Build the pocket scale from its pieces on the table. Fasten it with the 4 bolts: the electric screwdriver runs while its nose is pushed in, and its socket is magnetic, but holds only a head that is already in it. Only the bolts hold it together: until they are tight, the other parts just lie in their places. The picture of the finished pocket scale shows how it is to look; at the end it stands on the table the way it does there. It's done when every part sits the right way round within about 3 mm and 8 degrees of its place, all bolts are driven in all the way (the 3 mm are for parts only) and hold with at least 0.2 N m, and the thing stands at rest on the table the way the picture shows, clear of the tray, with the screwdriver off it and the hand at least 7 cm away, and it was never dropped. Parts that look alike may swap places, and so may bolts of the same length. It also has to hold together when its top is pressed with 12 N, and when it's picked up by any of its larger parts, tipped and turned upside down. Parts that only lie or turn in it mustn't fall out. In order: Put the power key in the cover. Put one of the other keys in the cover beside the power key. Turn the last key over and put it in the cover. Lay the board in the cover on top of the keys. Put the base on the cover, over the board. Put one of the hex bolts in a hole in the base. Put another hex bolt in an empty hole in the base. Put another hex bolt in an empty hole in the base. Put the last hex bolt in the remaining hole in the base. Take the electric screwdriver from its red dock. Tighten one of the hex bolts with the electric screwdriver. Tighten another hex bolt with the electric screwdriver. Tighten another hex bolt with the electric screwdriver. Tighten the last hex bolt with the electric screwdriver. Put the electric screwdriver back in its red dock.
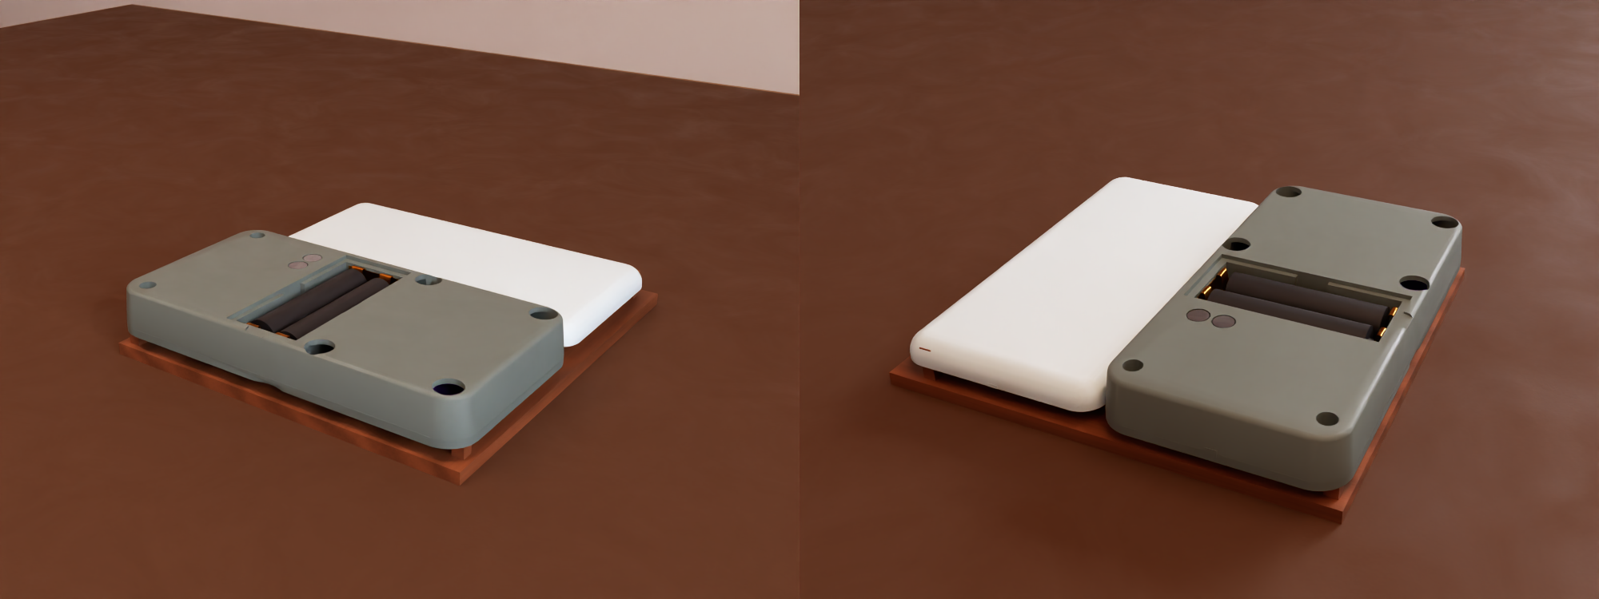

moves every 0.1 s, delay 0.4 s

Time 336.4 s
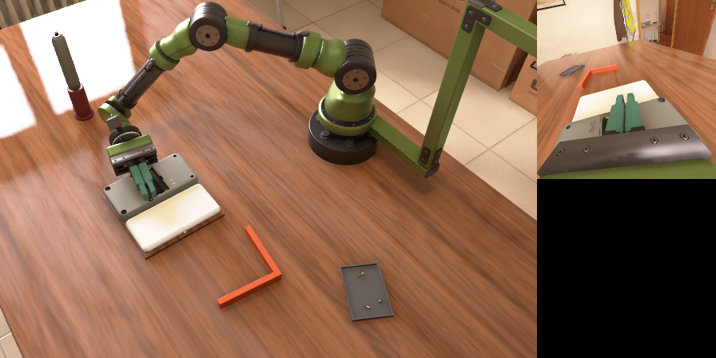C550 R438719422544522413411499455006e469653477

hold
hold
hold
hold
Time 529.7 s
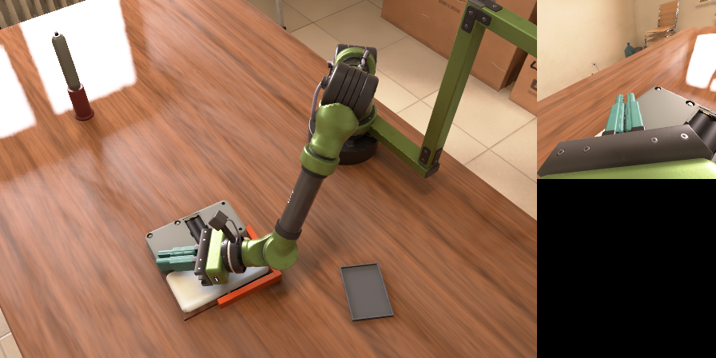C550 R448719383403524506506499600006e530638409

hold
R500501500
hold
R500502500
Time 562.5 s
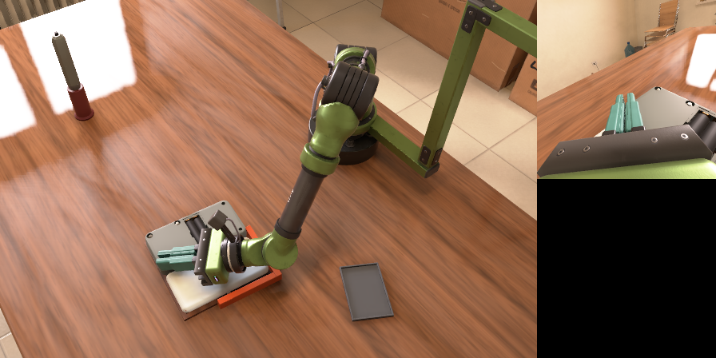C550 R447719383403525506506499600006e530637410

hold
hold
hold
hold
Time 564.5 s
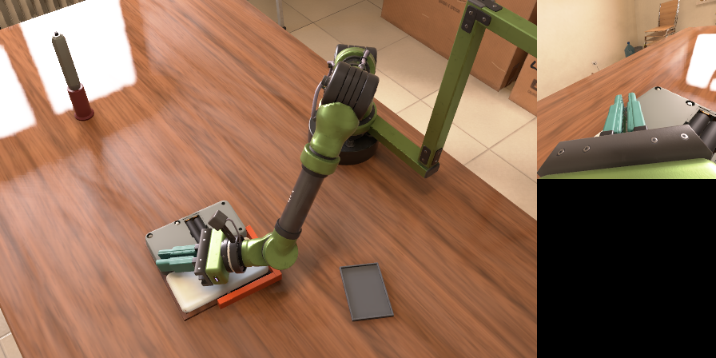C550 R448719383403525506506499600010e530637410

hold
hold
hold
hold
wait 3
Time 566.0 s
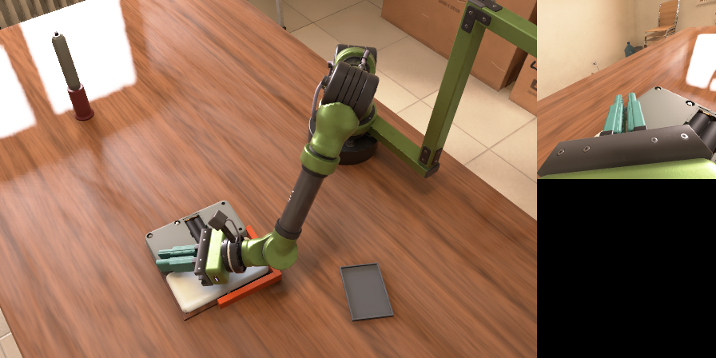C550 R448719383403525506506499600010e530637410

hold
hold
hold
hold
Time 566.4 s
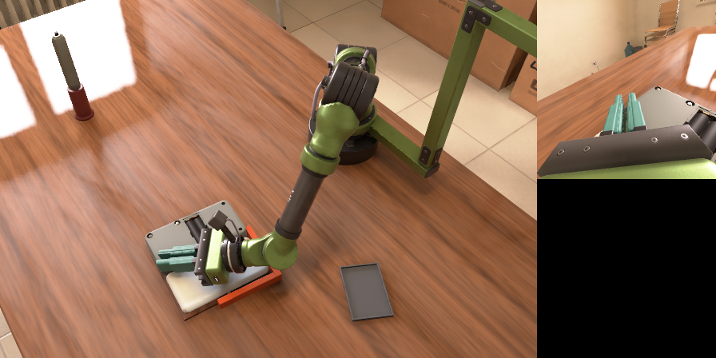C550 R448719383403525506506499600010e530637410

hold
hold
hold
hold
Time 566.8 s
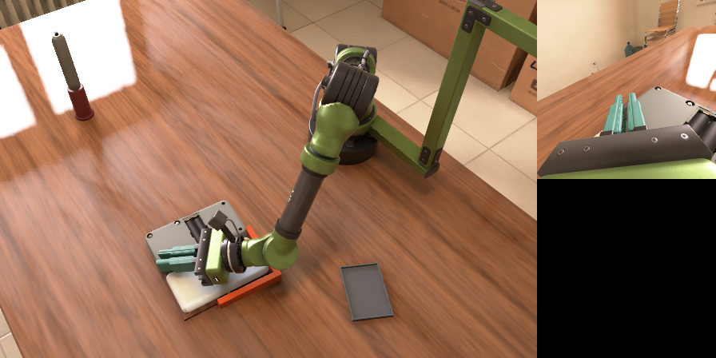C550 R448719383403525506506499600010e530637410

hold
hold
hold
hold
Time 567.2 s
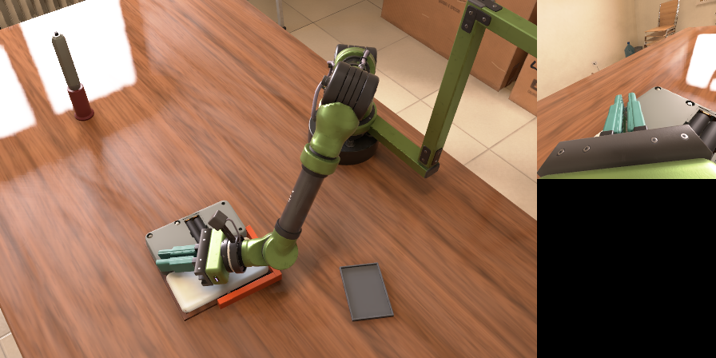C550 R448719383403525506506499600010e530637410

hold
hold
hold
hold
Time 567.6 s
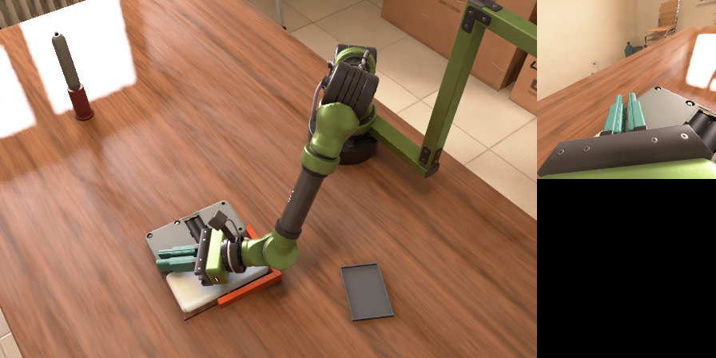C550 R448719383403525506506499600010e530637410

hold
hold
hold
hold
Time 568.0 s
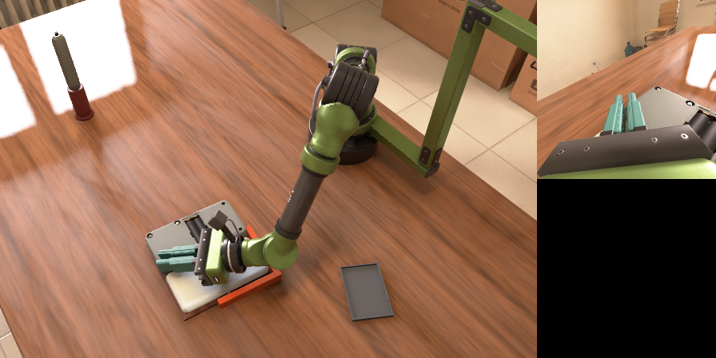C550 R448719383403525506506499600010e530637410

hold
hold
hold
hold
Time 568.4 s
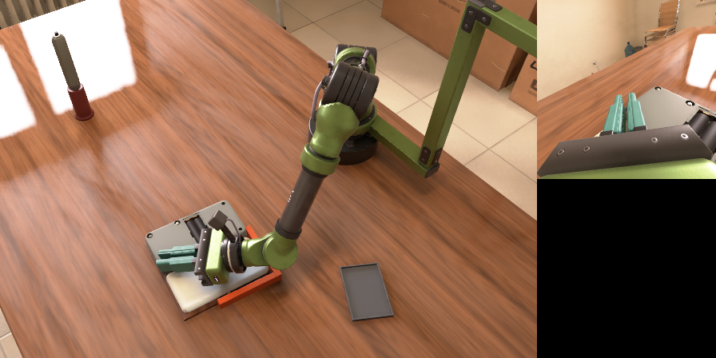C550 R448719383403525506506499600010e530637410

hold
hold
hold
hold
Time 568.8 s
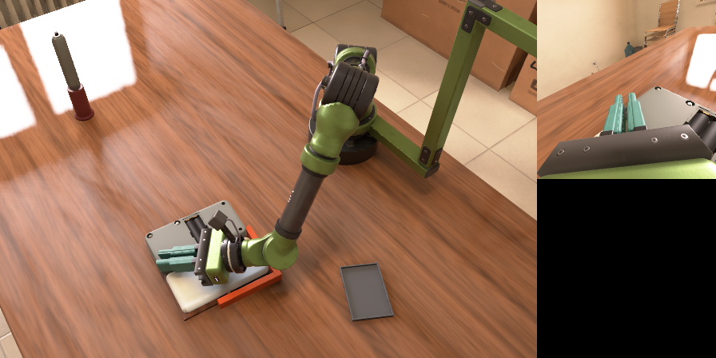C550 R448719383403525506506499600010e530637410

hold
hold
hold
hold
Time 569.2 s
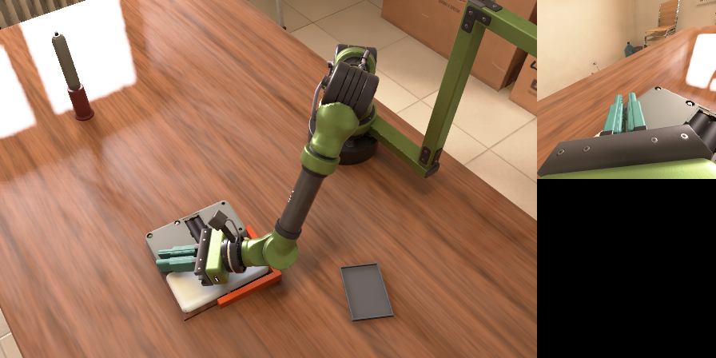C550 R448719383403525506506499600010e530637410

hold
hold
hold
hold
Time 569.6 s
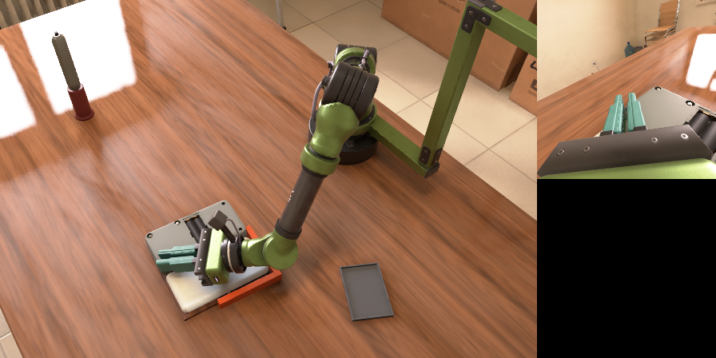C550 R448719383403525506506499600010e530637410

hold
hold
hold
hold
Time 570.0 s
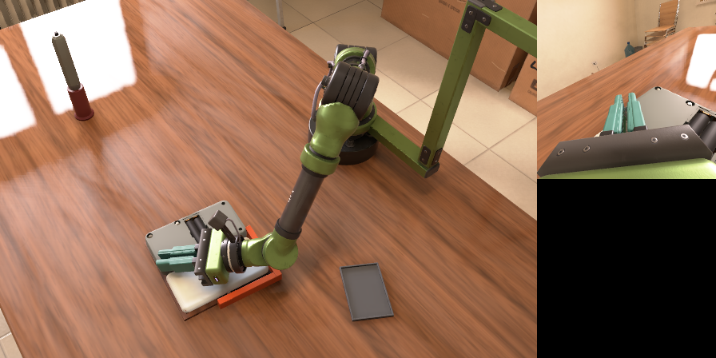C550 R448719383403525506506499600010e530637410

hold
hold
hold
hold
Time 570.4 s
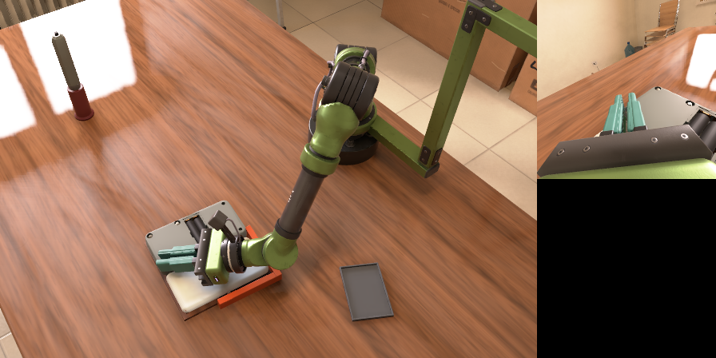C550 R448719383403525506506499600010e530637410

hold
hold
hold
hold
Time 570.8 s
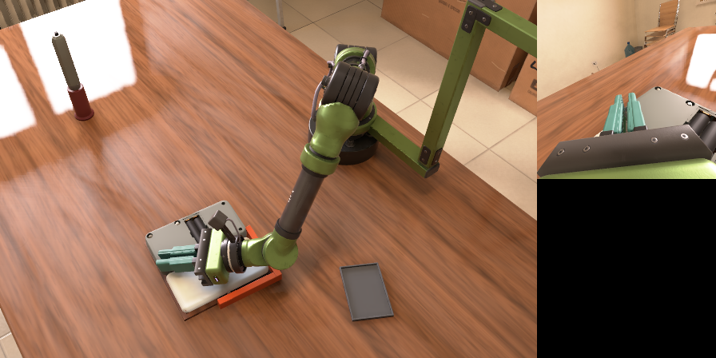C550 R448719383403525506506499600010e530637410

hold
hold
hold
hold
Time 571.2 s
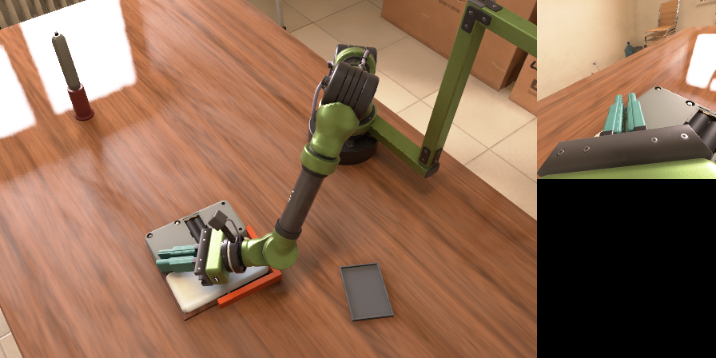C550 R448719383403525506506499600010e530637410

hold
hold
hold
hold
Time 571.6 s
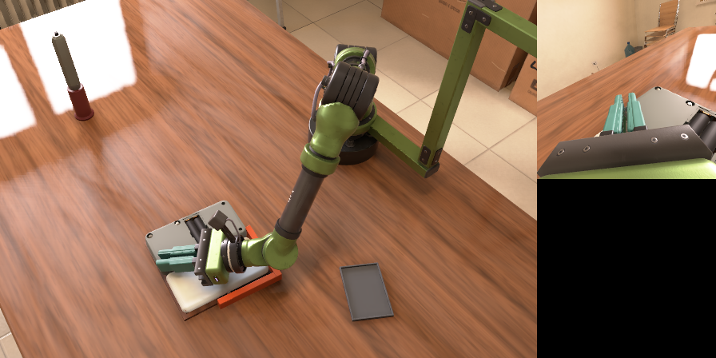C550 R448719383403525506506499600010e530637410

hold
hold
hold
hold
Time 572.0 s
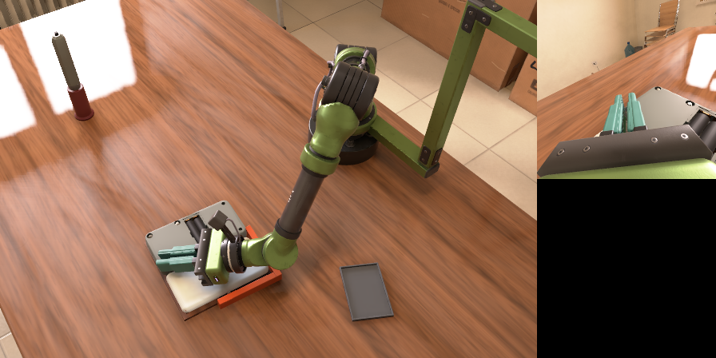C550 R448719383403525506506499600010e530637410

hold
hold
hold
hold
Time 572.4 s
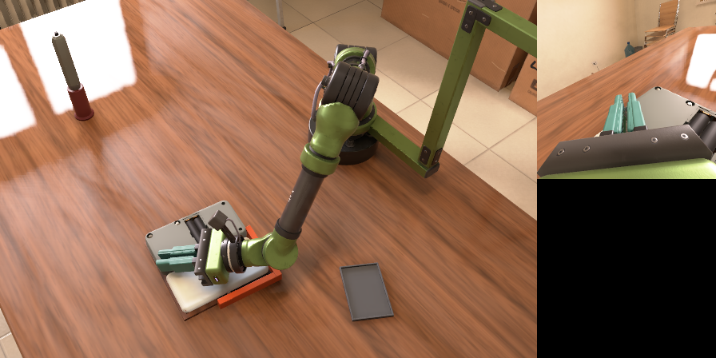C550 R448719383403525506506499600010e530637410

hold
hold
hold
hold
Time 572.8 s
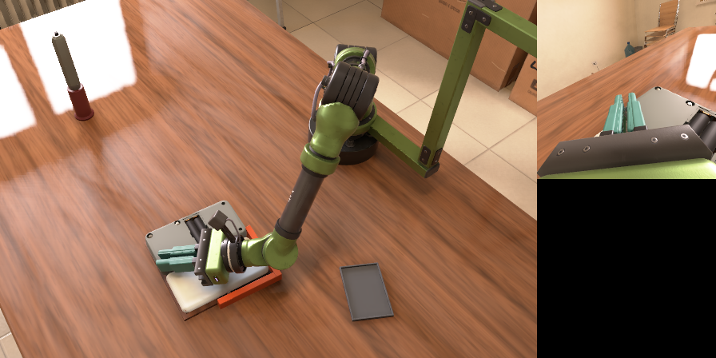C550 R448719383403525506506499600010e530637410

hold
hold
hold
hold
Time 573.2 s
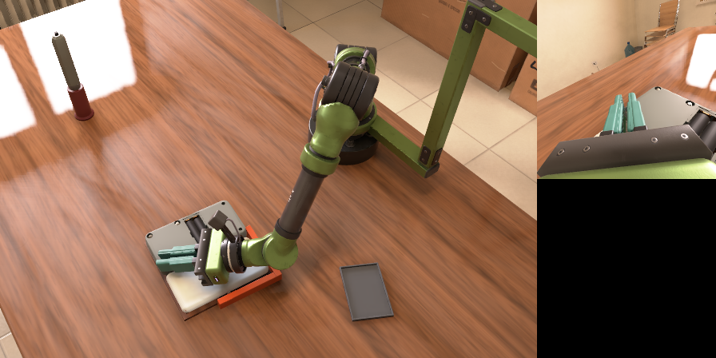C550 R448719383403525506506499600010e530637410

hold
hold
hold
hold
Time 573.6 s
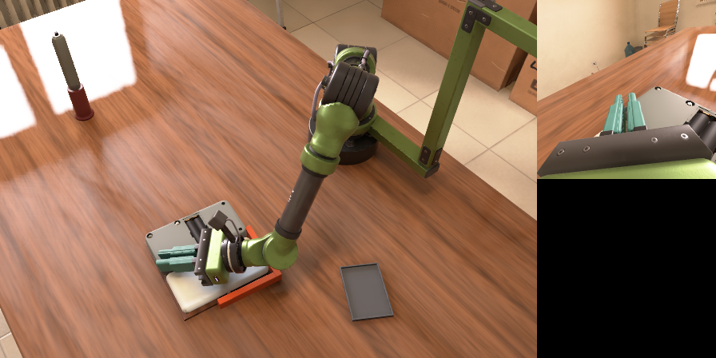C550 R448719383403525506506499600010e530637410

hold
hold
R500499500
R500497500
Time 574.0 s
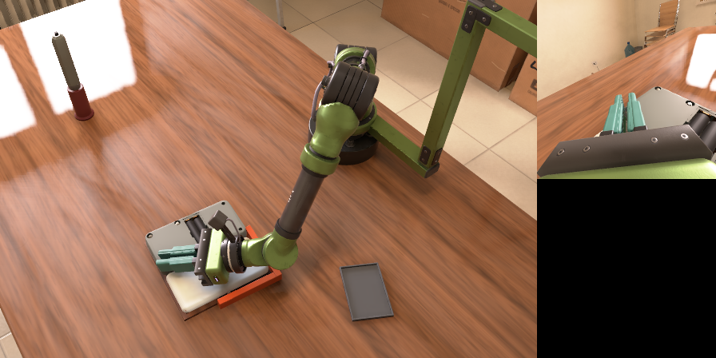C550 R448719383403525506506499600010e530637410

R500494500
R500490500
R500486500
R501482501
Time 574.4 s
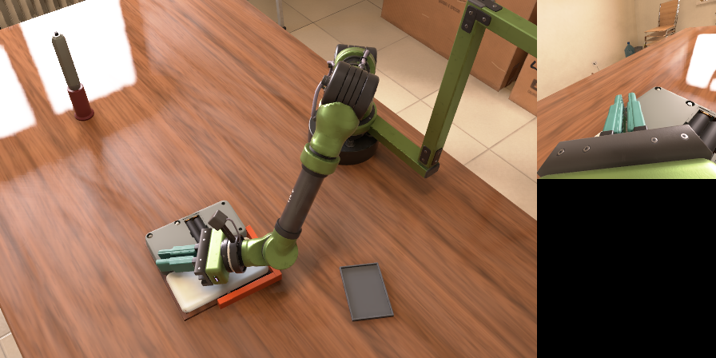C550 R448718383403525506506499600010e530637410

R502481502500501499500
R505483506500503498500
R510487512500506497536
R517493519499510494500
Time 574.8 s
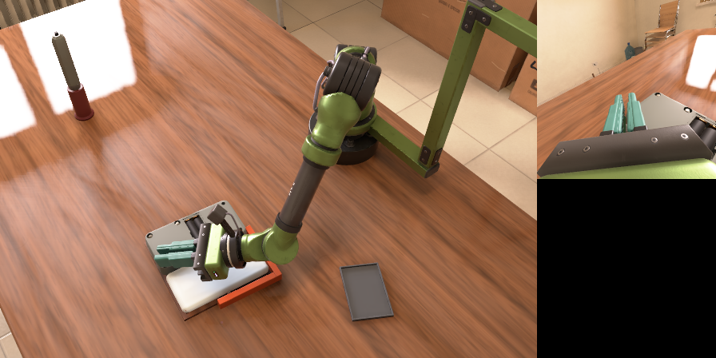C550 R448714383403525506506499600010e531634411

R522497524498513492500
R525499529498515491500
R526499531498516491500
R524500531497516491500
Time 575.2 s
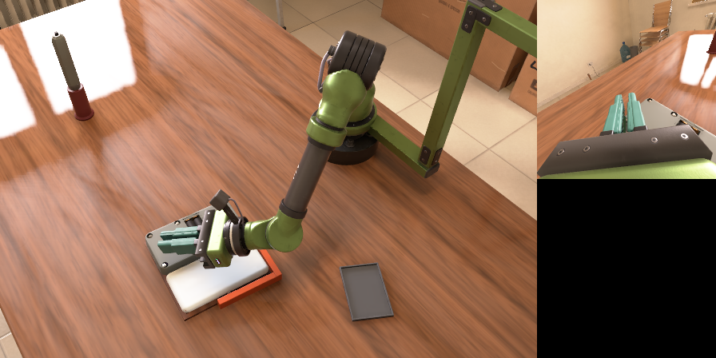C550 R452707388406530514515499599010e533626417

R519499531496516491500
R510497530496516491500
R501495530496516491500
R492492529495516492500
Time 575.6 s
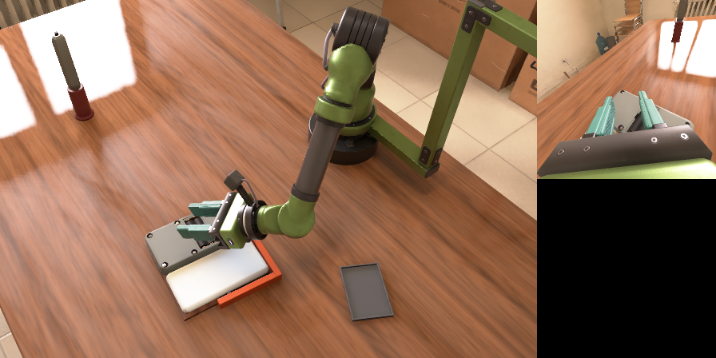C550 R463706400416543533536500593046e534620423

R486489528495516492500
R483488528494516492500
R482488528493516493500
R482487529493516494500
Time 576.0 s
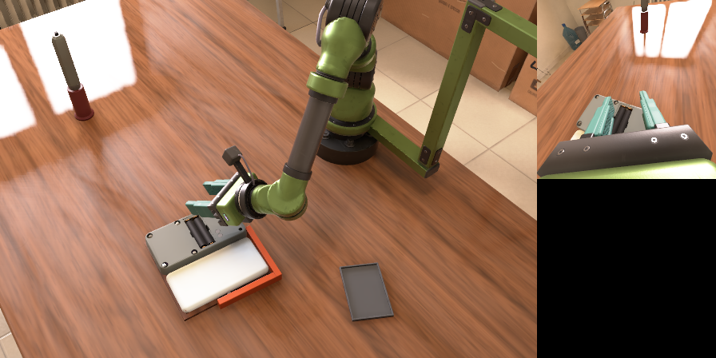C550 R464704413432556547557500582046e530614431

R483486530493516494500
R485486530493516494500
R486486530492516494500
R487486530492516495500
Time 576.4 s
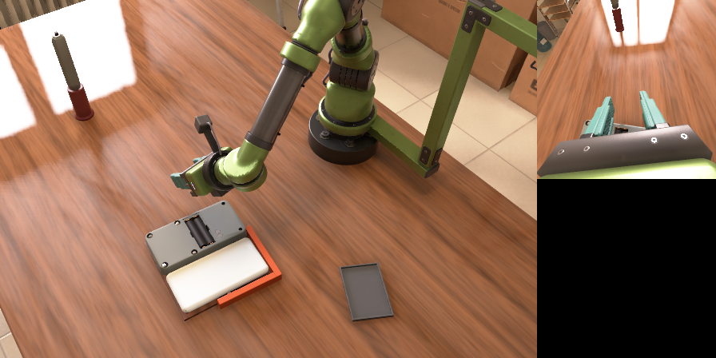C550 R456699425450567555574500567046e525611439

R489485531492516496500
R490485532491516496500
R491485532491516497500
R492485533491516498500
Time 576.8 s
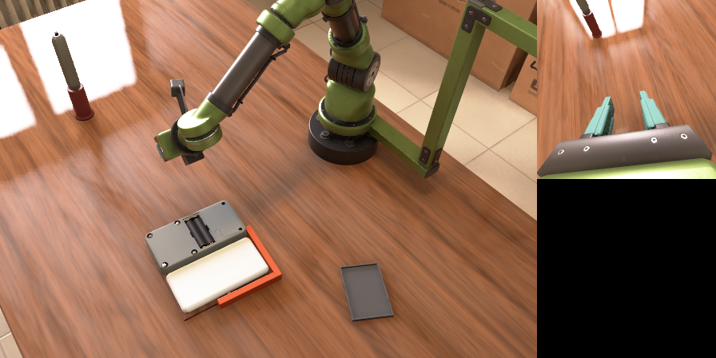C550 R451694437468576556587499550046e521609444

R493485533490516498500
R494485534490516498500
R495485534491515499500
R497486534491515499500
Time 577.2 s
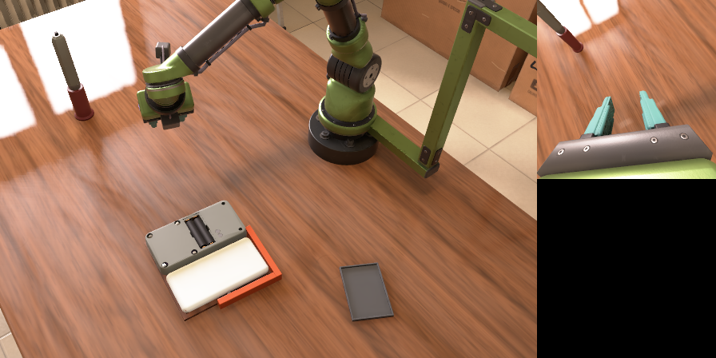C550 R447688450485584552596500528046e519607452

R499486533490516500500
R499486533490516501500
R499486532491516501500
R501486532491516501500
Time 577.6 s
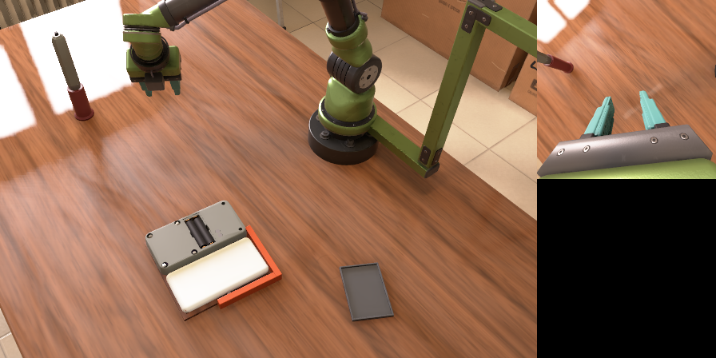C550 R444681464498591541600500505046e518605459

R501486531491516502500
R499486529491516503500
R494488525491516504500
R486491521491516504500
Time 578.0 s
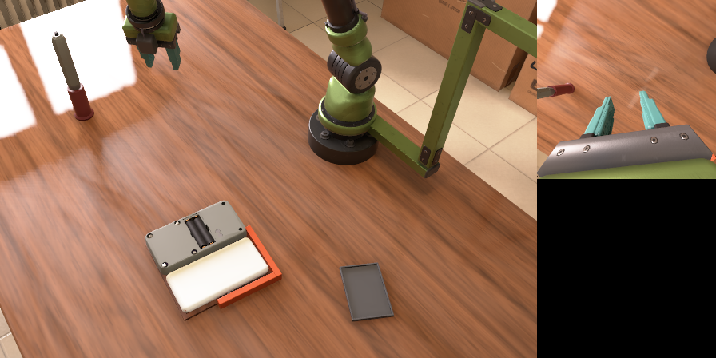C550 R444674480506597524598499478046e517604466

R478494516491516504500
R470497510492516505500
R464499506492516506500
R461500505492516507500
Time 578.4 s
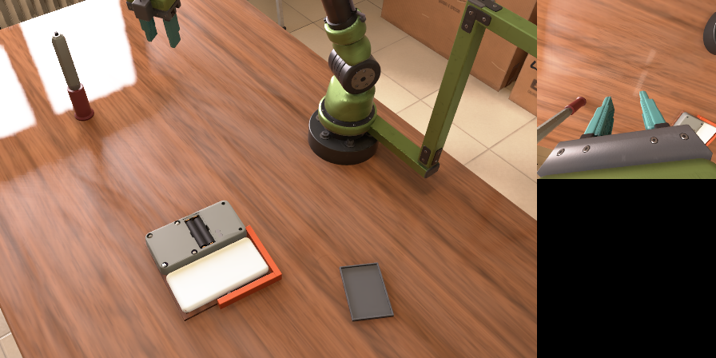C550 R441669491505599509590500456046e514604470

R460500506493516507500
R459500505493516507500
R459500504493516508500
R458500505494516509500
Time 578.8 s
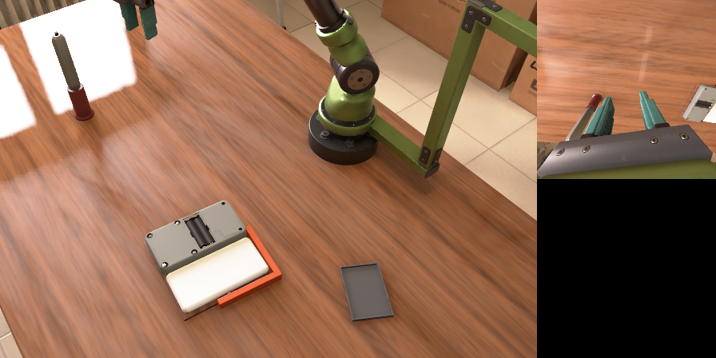C550 R427668494498600496577499436046e502610473

R458500506495516509500
R458500506495516509500
R460499506496515509500
R466499505497513508500
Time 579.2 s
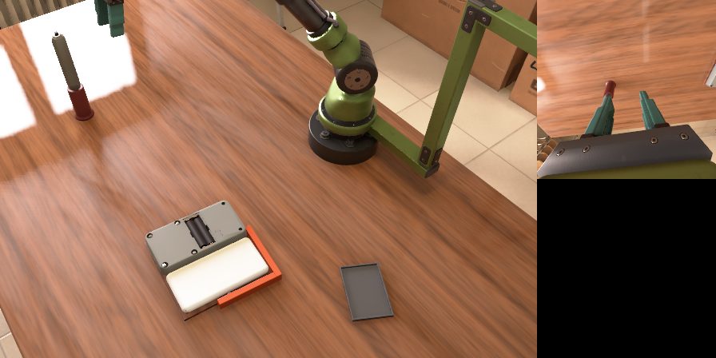C550 R409668496485598489559500420046e491619477

R473499504497510506500
R482499503498507505500
R490500501499504503500
R495499500500502502500
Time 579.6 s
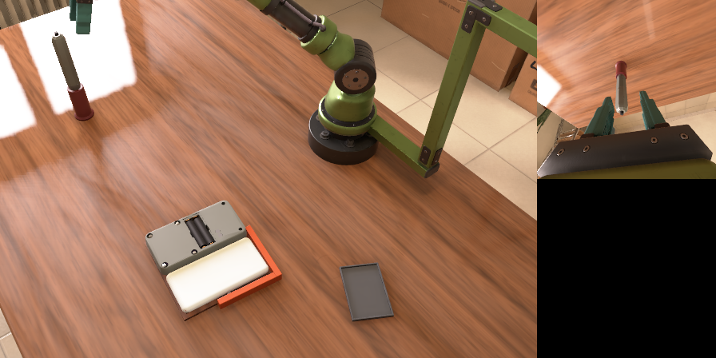C550 R394668499473595487543500410046e483627481

hold
hold
hold
hold
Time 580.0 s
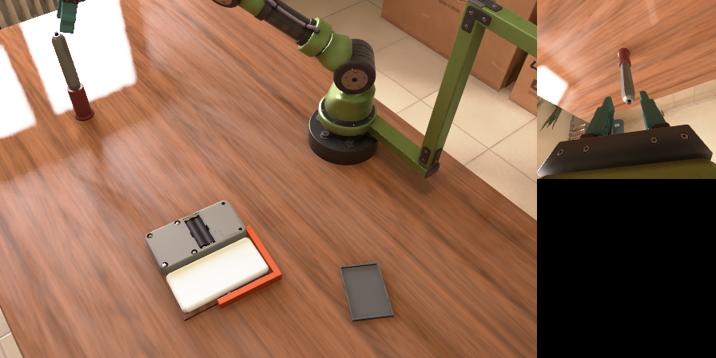C550 R388668500466593488534500406046e479633484

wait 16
R500502499
R499504497
R497509496500501500500
R496515495
R493521494
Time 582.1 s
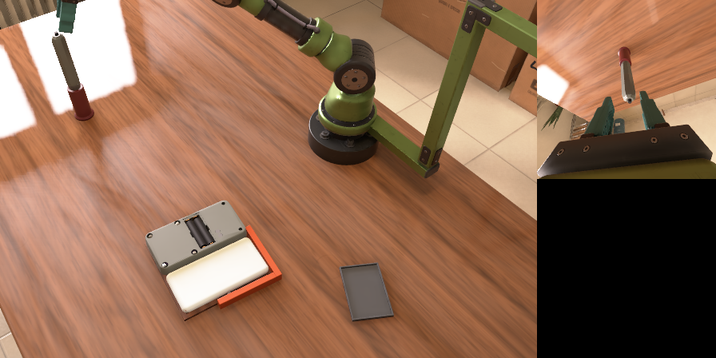C550 R388667500466593488534500406046e479633484

R491525495
R491527497
R491526497
R492522498
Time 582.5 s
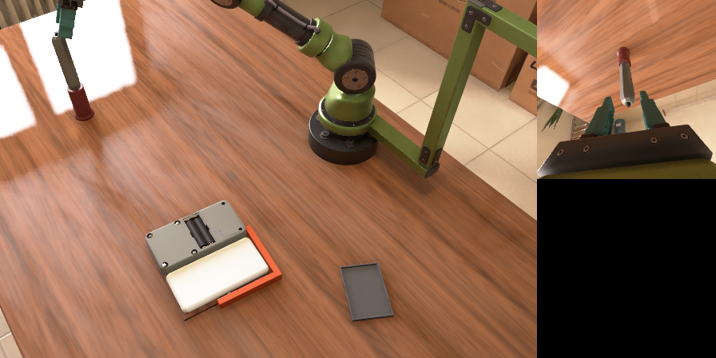C550 R386672498466593488533500406046e479633482

R493516498
R495510499
R497506499
R498503500
